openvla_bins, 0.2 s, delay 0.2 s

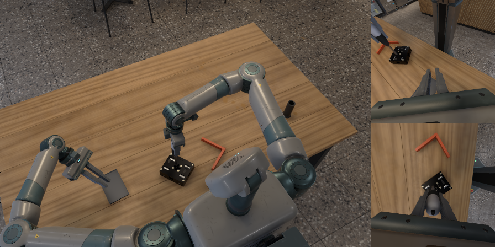R -43 111 1400, -1 56 83, 29 79 -54, 35. L -327 240 1312, 64 61 48, -32 77 -55, 15. Base. Camera 1403, 1 -56 -83

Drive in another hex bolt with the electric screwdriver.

128 128 128 128 128 128 49 128 128 128 128 128 128 30 128 128 128
